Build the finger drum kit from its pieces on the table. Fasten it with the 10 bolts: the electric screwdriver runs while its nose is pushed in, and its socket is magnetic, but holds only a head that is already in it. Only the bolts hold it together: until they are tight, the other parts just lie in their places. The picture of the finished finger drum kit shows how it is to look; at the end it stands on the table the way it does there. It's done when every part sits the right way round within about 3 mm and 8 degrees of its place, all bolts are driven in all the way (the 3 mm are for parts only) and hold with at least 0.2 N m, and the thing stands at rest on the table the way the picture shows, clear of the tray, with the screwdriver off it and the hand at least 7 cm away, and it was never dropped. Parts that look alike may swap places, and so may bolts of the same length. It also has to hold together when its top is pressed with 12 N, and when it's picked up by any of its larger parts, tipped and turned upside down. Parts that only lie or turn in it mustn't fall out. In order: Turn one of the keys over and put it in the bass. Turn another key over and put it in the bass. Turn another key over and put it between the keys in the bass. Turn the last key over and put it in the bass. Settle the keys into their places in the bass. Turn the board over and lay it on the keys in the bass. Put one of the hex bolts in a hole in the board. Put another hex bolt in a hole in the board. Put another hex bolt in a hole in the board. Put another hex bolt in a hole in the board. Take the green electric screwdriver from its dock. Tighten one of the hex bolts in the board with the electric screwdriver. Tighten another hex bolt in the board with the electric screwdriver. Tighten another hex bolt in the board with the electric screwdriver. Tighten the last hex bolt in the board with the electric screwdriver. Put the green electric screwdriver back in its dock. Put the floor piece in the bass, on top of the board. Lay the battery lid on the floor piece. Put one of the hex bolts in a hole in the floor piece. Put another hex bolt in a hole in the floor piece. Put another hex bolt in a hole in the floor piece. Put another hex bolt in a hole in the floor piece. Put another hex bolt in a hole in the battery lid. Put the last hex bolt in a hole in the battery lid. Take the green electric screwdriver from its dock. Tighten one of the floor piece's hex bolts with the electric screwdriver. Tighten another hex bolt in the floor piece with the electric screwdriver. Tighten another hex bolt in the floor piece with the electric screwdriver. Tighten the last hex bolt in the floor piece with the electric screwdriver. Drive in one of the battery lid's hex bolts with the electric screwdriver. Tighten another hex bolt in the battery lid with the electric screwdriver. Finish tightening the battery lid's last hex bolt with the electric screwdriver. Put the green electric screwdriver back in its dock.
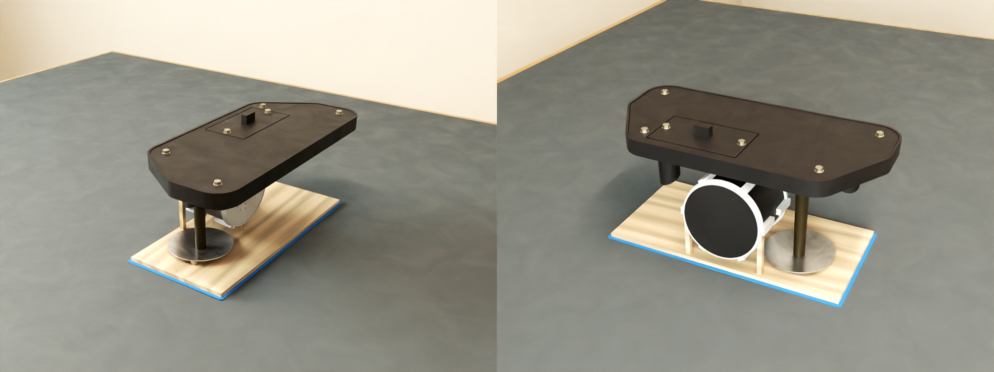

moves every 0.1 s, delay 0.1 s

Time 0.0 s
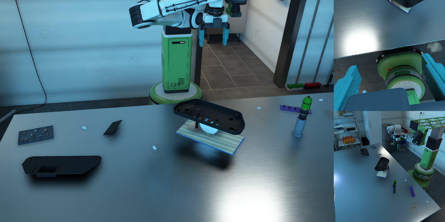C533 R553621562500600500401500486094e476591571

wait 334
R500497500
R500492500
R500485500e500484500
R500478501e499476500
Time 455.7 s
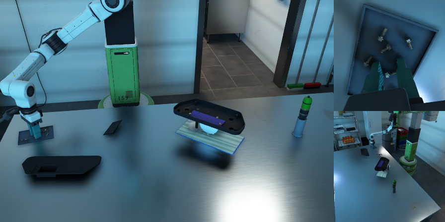C533 R357710515500600500575501434024e369631594

R500489500499499500500
R499489499497495498500
R499492498495490495504
R499494498493484493500
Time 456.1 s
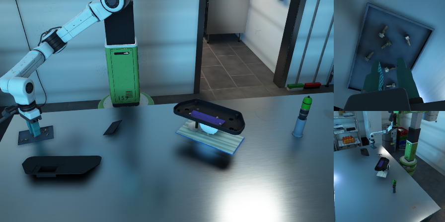C533 R357706514503600496579496439024e368629596

R499496498490480492500e504505511
R499496498488478492500
R499496498486478492500
R499496498485477492500
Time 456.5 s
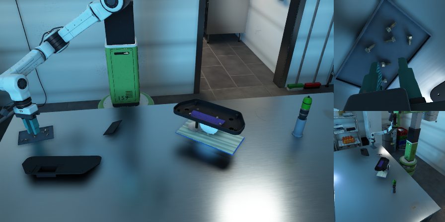C533 R357704514518597483592478468028e370631601

R500496499484477493500
R500495499483477495500
R500495499482478496500
R500496500481479496500
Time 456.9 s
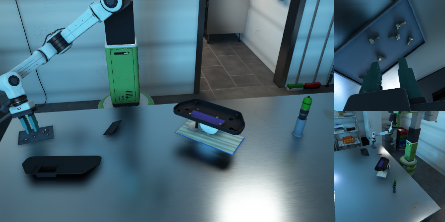C533 R356702513533589469594467507028e373635604

R500496500480479496500
R499496500479480498500
R499496501478481499500
R499496502478482499500
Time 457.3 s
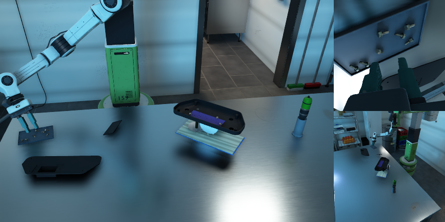C533 R356701513549574454584473547028e376639604

R498496501478483500500
R499497501478485501500
R499497501479487501500
R499498501482489501500
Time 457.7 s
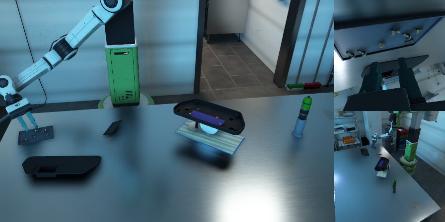C533 R356699514559560446573489568028e378642601

R498500500486492501500
R499504500492495501500
R500507500496498500500
R500505500
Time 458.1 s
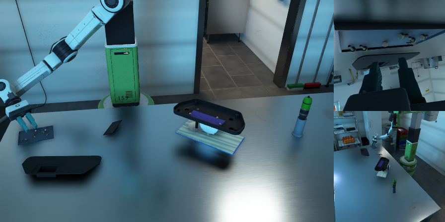C533 R355701514563553443567500574028e378642597

R500502500500500500500
hold
hold
hold
hold
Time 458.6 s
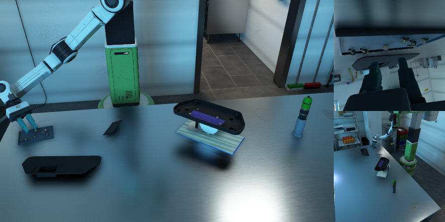C533 R355701514563553443567500574028e378642596

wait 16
R500501500500500500497
R501505499500499500500
R502508498
R502508498
R501507499500500500497
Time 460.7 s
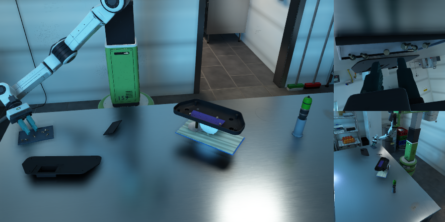C533 R356704513563553444566500575025e379642594

R500507499
R500506499500500500497
R500504500
R500503500500500501496
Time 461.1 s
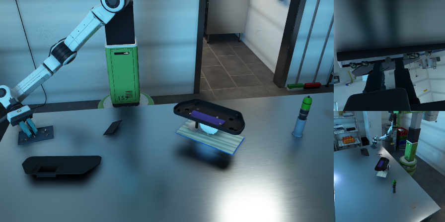C533 R356707513564553444566500575019e379642592

R500503500
R500503500
hold
hold
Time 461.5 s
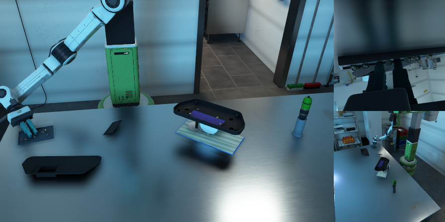C533 R356707513563553444566500575015e379642591

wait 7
R501501501
R501501501501500500495
R501501500
hold
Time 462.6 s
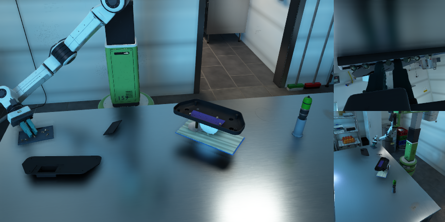C533 R356707513563553444566500575013e379642591

hold
R501501501500500500497
hold
hold
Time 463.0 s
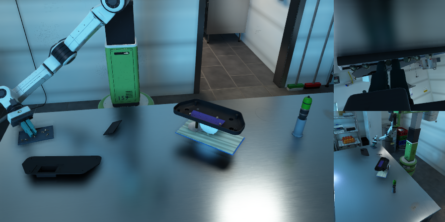C533 R356707513563553444566500575008e379643591

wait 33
R501498500
R501492500
R505485498499499501500
R512481495498497504500
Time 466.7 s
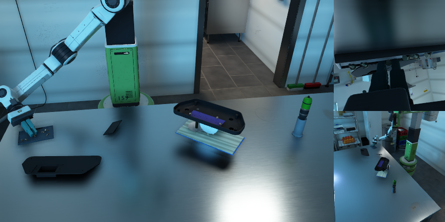C533 R356705513563553444566500575008e379643594

R524481490496495506500
R536483485494493509500
R544486481492491512500
R548487480490489513500
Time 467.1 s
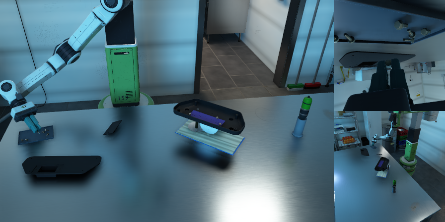C533 R368698508562556445559512580008e384647603

R549486481490487514500e517515507
R550486482490486515500
R550486483489486516500
R551486484489485516500
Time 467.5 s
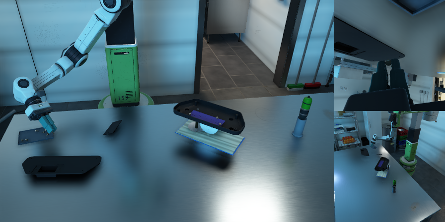C533 R392691499558563448535539585008e390653605

R551487484489484517500
R551487485488482517500
R552487488488481517500
R553488490489480518500e498499489
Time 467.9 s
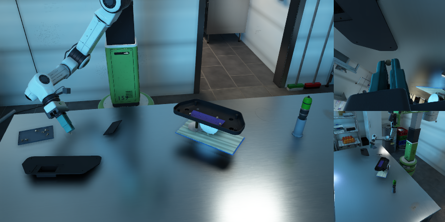C533 R411686493555568451506556583008e391653603

R553488492489480518500
R552489494489479518500
R551490496489478518500e492495479
R551489498489478518500
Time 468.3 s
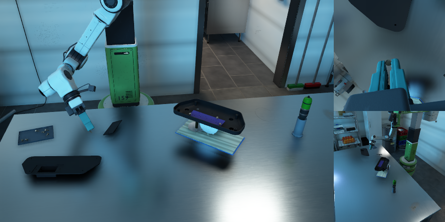C533 R436681490549575456461565565008e388651595

R551490501490477517500e494493470
R550490503490477517500
R551491505491476516500e497492462
R551491507491476516500
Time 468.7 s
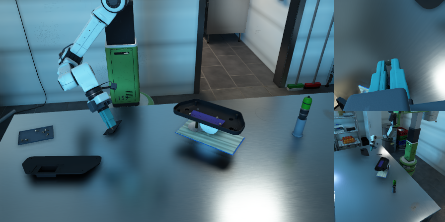C533 R457677491544581460427558537008e386648581

R552491509492476516500e504490453
R552491512492476515500
R552492514493475515500e514489447
R552493516493475514500
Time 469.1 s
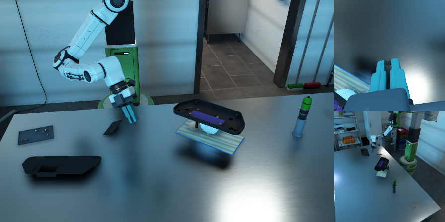C533 R477674495539585465410543506008e389643560

R552494517494476513500e527489446
R552494519494477512500
R551494520495478512500e540488451
R551494522495478511500
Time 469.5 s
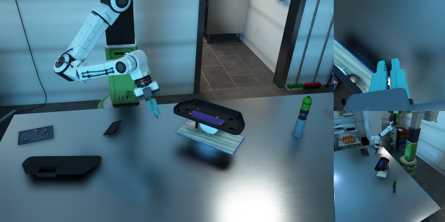C533 R499672502533589470408524470008e403638537

R550495523496479510500e549487459
R550497523497480509500
R549498523497481508500e554489471
R546499522497483507500
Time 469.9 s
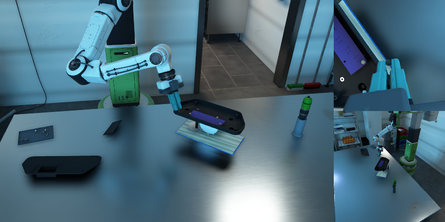C533 R523670513528593474421507439008e425632522

R540501520498486506500
R531505515499489504500e537495491
R521509510499493502500
R510512505
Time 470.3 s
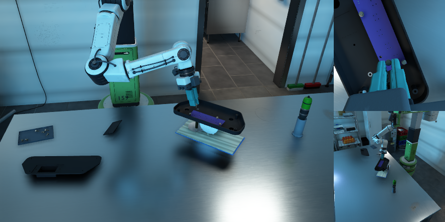C533 R536672520525594477431500427008e441630517

R503510502
R500505501500500500500
hold
hold
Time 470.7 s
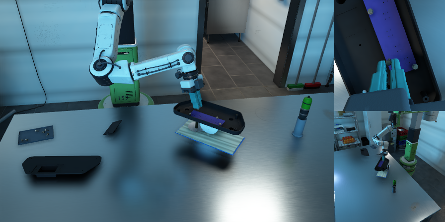C533 R537675520525594476432500427008e441631518

hold
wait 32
R500503500500500501500
R499507500499500501500
R499508500499500501500
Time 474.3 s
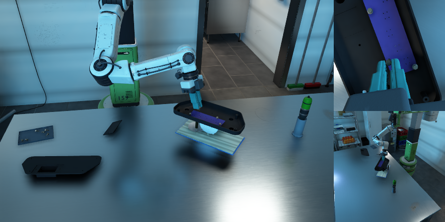C533 R537677520524594476432499427008e442631518

R500506500
R500504500
hold
hold
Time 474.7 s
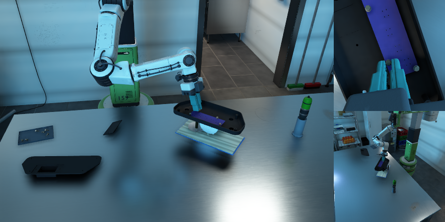C533 R537678520524594476432499427008e442631518

R500499500
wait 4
R500501500
R500502500e499503503
R500502500
R500502500
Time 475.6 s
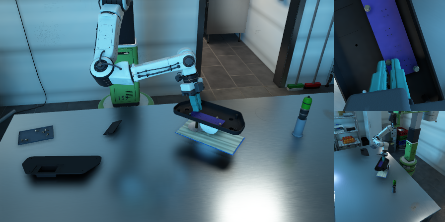C533 R537679520524594476432499427008e441632519

hold
hold
hold
hold
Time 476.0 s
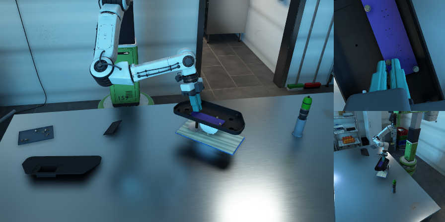C533 R537679520524594476432499427008e441632519

hold
hold
hold
hold
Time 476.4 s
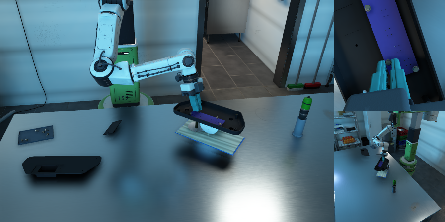C533 R537679520524594476432499427008e441632519

hold
R499501501
hold
hold
R499501501
R498501501
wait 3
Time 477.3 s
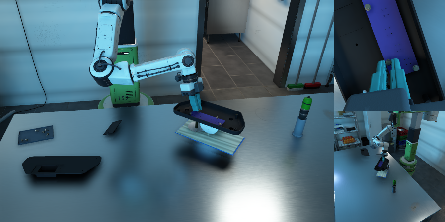C533 R537679521525594475432499427008e441632519

hold
hold
hold
hold
hold
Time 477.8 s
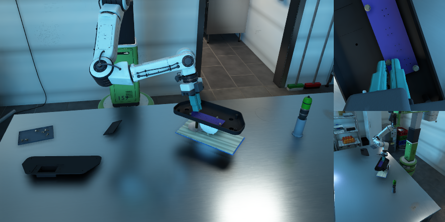C533 R537679521525594475432499427008e441632519

R499501500
R500501500
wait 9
R500501499
R501501499
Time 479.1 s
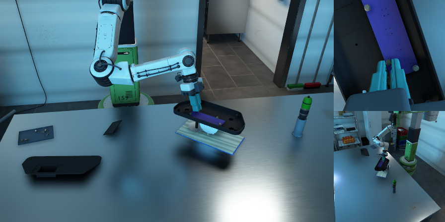C533 R537679521524594476432499427008e441632519

hold
hold
hold
hold
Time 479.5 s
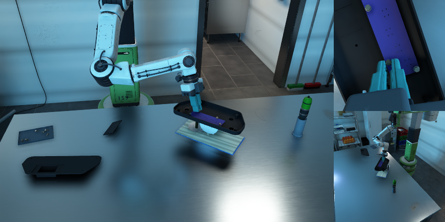C533 R537679520524594476432499427008e442632519

hold
hold
hold
hold
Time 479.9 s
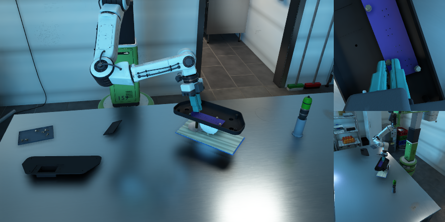C533 R537679520524594476432499427008e442632519

hold
hold
R500500500
R501501500
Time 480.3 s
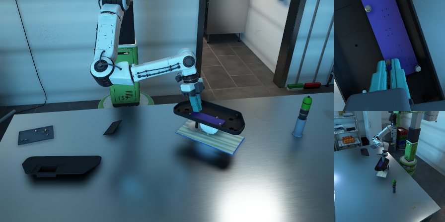C533 R537679520524594476432499427008e442632519

R501502500
hold
hold
R500500500
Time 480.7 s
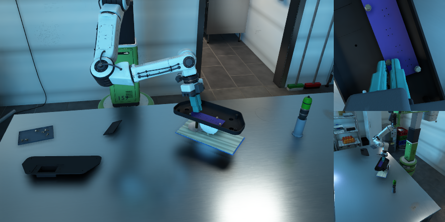C533 R537680520524594476432499427008e442632519

hold
hold
hold
hold
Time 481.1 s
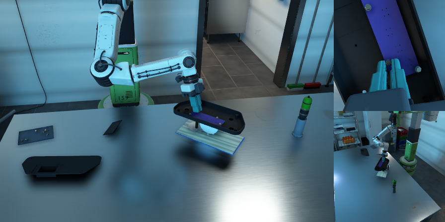C533 R537680520524594476432499427008e442632519

hold
R500500500500500500507
hold
hold
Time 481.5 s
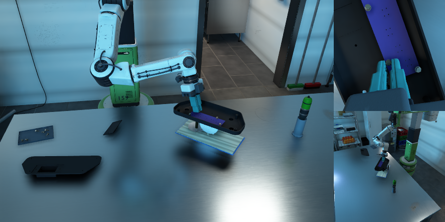C533 R537680520524594476432499427008e442632519

hold
hold
hold
hold
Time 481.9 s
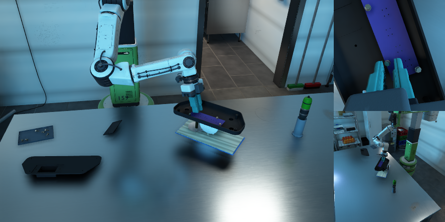C533 R537680520524594476432499427015e442632519

hold
hold
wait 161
R500499500
R500495500
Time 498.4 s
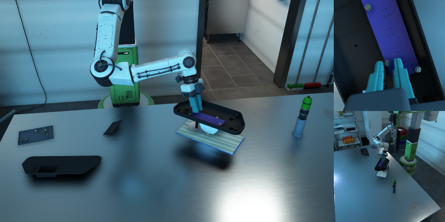C533 R537680520524594476432499427015e442632519

R500489500500500500507
R502482499e505494495
R505476497501500501530
R510472492503500503500
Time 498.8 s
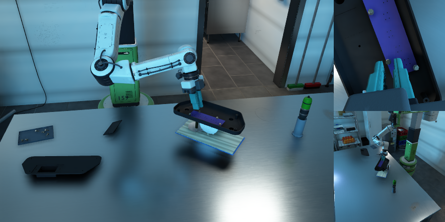C533 R539671519523595477432499427025e444629517

R516468488506500506540e528478488
R520466485508500508536
R523464484509500509500
R523466484509500509500e539457485
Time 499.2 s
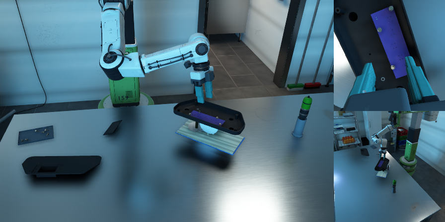C533 R547657513511599488432499427061e458618511

R523469485509500509500e537454488
R520473486508500507500e532459493
R517478489506500505500
R512487492504500503500
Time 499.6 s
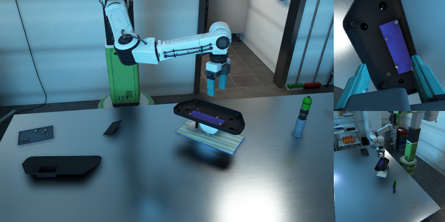C533 R554647508502600498432500427066e472601508

R508493495502500502500
R504497497
hold
hold
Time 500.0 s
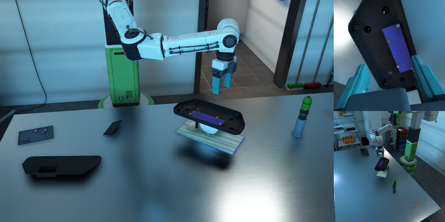C533 R557646507500600500432500427066e475599509

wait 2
R500500500
B500502500
B500508500
B500515500
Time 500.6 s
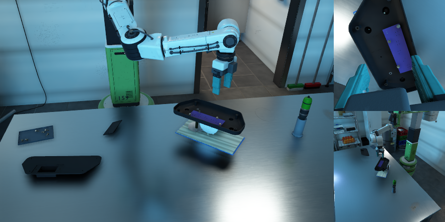C533 R559646507500600500432500427066e476599509

B500521500
B500528500
B500535500
B500541500
